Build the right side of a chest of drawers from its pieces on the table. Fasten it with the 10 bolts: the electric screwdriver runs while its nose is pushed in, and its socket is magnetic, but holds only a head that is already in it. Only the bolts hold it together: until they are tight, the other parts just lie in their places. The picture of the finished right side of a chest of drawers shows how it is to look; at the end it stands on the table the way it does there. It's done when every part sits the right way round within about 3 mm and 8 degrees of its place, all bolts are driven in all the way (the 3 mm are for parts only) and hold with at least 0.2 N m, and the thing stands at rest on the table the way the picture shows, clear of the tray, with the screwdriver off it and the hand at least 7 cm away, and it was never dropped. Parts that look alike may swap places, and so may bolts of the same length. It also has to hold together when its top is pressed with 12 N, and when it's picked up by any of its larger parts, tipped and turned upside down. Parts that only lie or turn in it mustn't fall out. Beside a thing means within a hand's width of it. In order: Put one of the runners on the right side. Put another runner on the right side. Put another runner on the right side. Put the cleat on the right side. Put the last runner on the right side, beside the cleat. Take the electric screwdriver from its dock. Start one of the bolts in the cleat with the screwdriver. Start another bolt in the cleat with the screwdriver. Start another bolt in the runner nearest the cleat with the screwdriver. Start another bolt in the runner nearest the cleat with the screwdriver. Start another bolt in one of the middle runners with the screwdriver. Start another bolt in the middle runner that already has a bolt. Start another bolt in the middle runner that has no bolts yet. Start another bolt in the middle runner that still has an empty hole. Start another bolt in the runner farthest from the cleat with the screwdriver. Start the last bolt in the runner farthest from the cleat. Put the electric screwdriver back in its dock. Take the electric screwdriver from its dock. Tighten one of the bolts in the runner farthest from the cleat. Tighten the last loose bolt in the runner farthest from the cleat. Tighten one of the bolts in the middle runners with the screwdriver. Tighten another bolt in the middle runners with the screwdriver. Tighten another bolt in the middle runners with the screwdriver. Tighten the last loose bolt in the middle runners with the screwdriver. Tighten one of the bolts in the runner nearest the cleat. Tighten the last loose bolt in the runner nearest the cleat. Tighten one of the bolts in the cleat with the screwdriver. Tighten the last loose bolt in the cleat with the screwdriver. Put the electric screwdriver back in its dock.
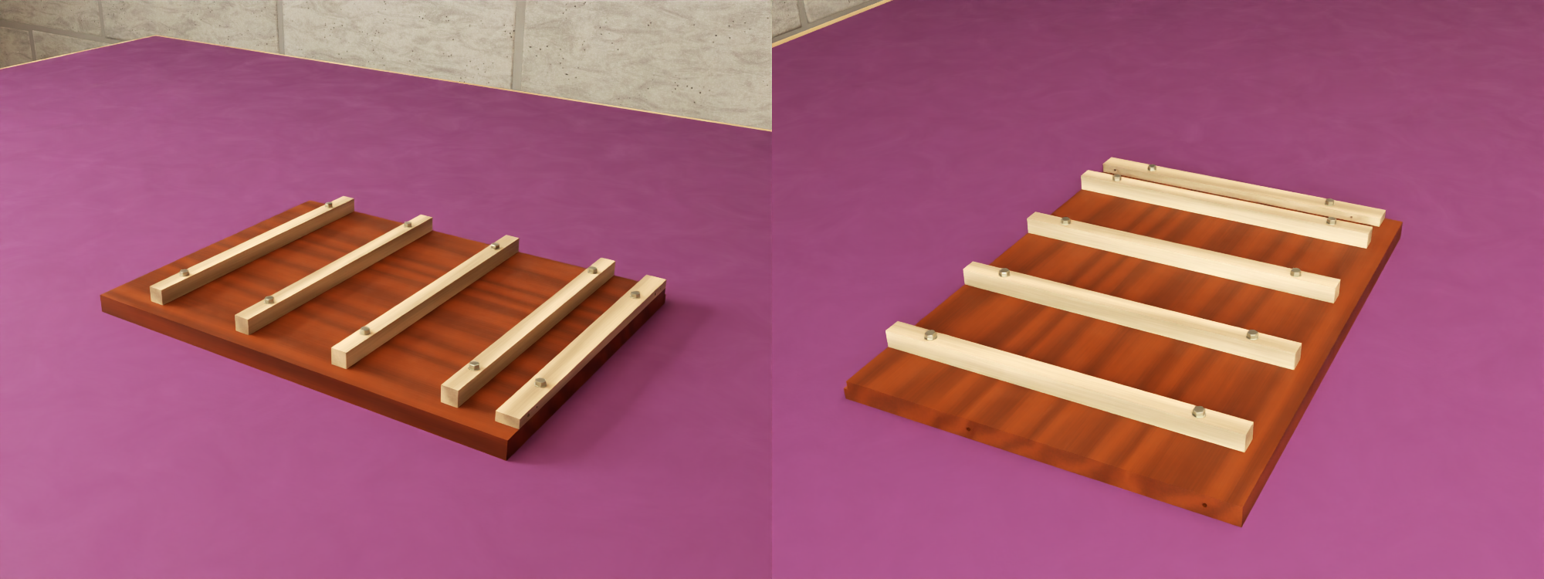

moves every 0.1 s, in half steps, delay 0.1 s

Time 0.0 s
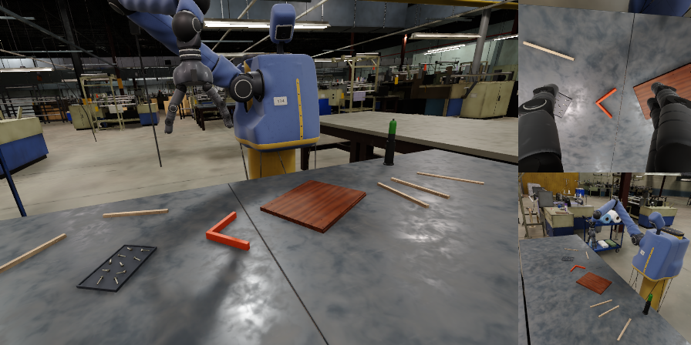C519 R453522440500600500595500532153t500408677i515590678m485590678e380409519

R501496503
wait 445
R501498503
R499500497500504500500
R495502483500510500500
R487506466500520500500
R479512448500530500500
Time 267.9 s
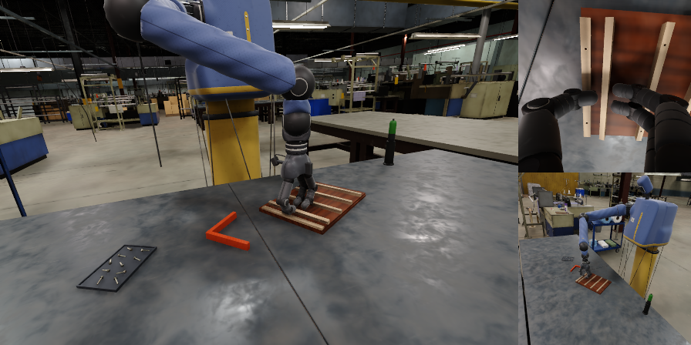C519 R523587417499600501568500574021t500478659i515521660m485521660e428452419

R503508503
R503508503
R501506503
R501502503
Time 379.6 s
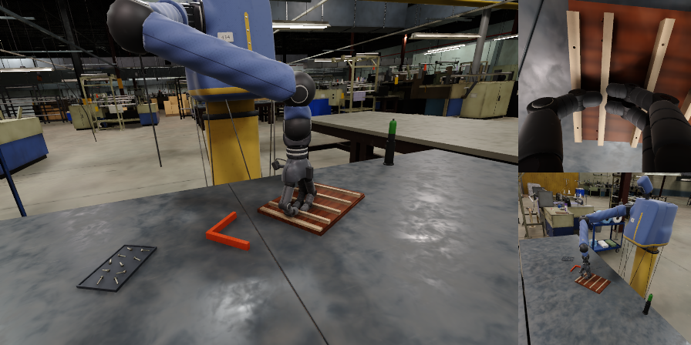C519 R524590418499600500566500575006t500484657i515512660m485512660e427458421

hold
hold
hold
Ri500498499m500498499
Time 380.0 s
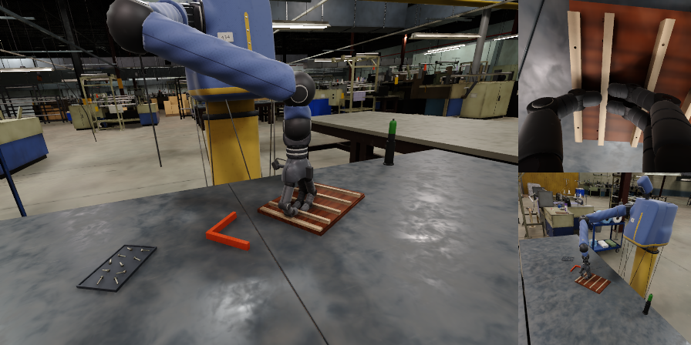C519 R524590418499600500566500575007t500484658i515514660m485513660e427458420

Rt500502499
Rt500503499i500497499
Rm500498499
Rm500498499
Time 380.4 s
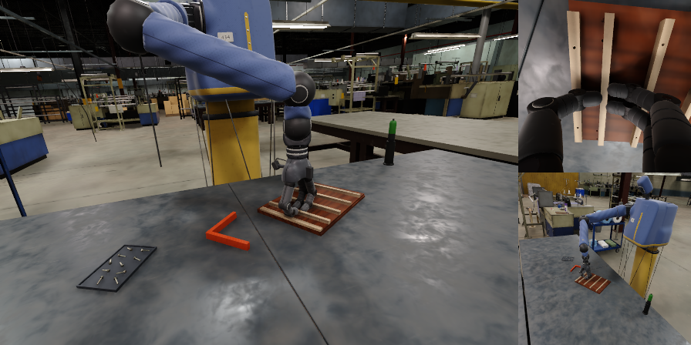C519 R524590418499600500566500575006t500485658i515513660m485513660e427458420

Ri500497499m500496499
Rt500501500m500497500
Rt500501500i500498499m500498500
Rt500501500i500499500
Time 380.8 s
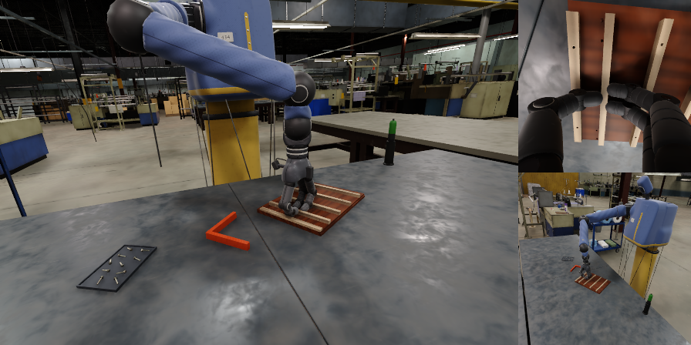C519 R524590418499600500566500575005t500485658i515512660m485512660e427458421

Rm500500499
Rt500500501
Ri500500499
Ri500499500m500499500
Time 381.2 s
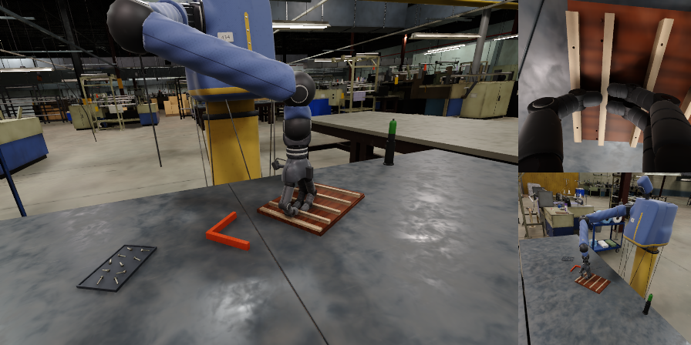C519 R524590418499600500566500575006t500485658i515513660m485514660e427458421

Rt500501499i500499499m500498500
Rt500502499
Ri500498499
hold
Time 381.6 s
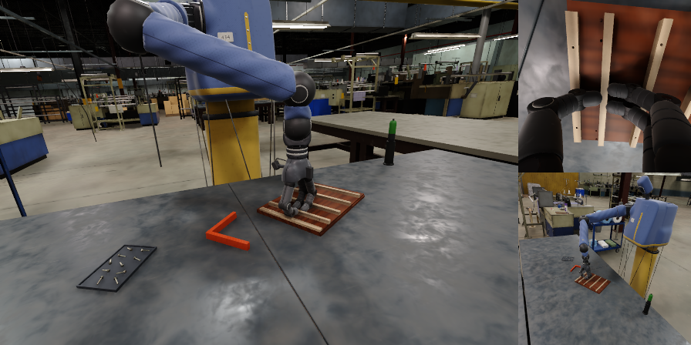C519 R524590418499600500566500575006t500485658i515513660m485513660e427458420

Ri500496499m500497499
Rt500502499
R501498503m500497499
R499496502
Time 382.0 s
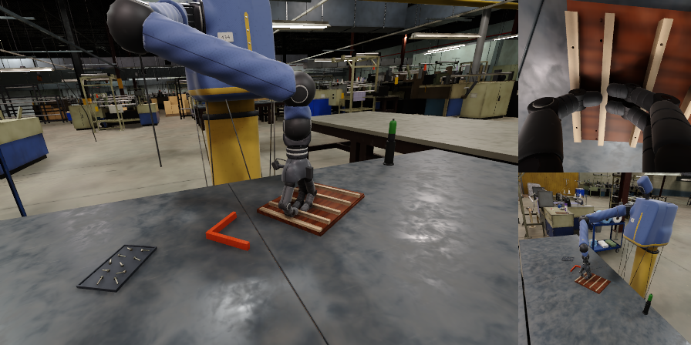C519 R524590418499600500566500575005t500485658i515512659m485512660e427458421

R500494500
R500486500
R501476503
R503462503
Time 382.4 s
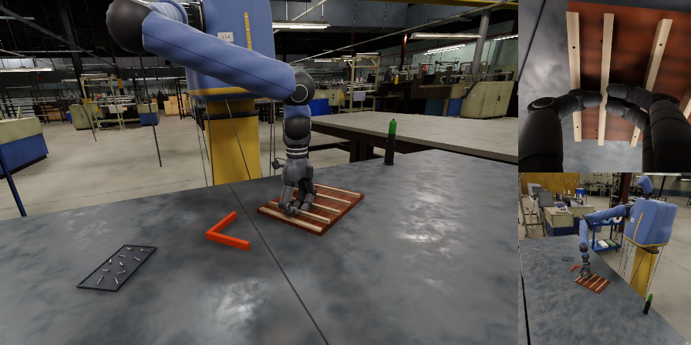C519 R524589417500600500566500575004t500485658i515512660m485512660e426457420

R503446503499500502500
R499456497497502503500
R494486494497502503500
R494516494
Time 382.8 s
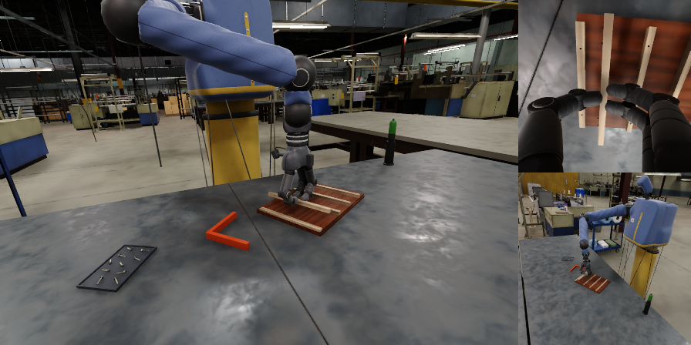C519 R524581417499600499567502575004t500485658i515512660m485512660e425453419

R498530495
R500528500
R499518502
R501508503
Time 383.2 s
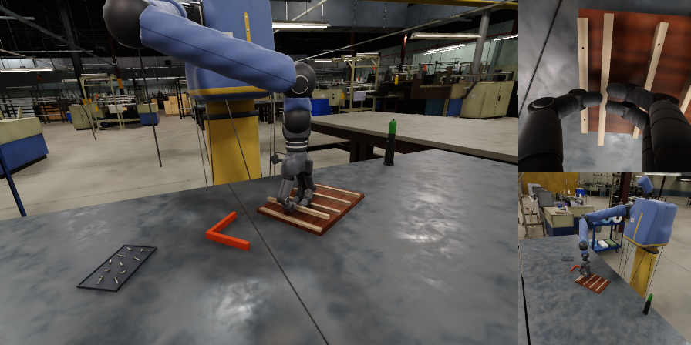C519 R523586416498600499567502574004t500485658i515512660m485512660e426456420

hold
R501498503
hold
hold
hold
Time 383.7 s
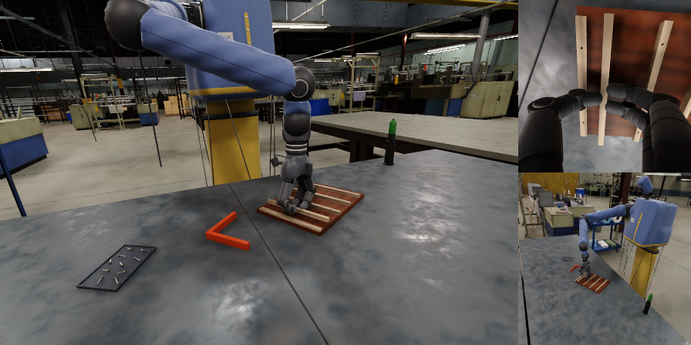C519 R523587416498600499567502574004t500485658i515512660m485512660e426457420

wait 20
R499502502
R499506502500502500500
R499508502
R501506503
R499504502
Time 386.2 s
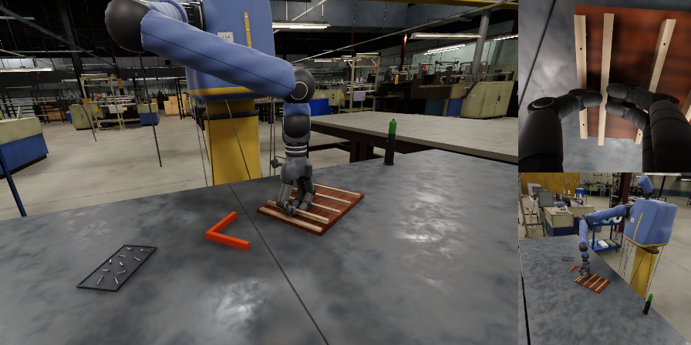C519 R522589416498600499567502574004t500485658i515512660m485512660e426458420

R499504502
R499504502
R501504504
hold
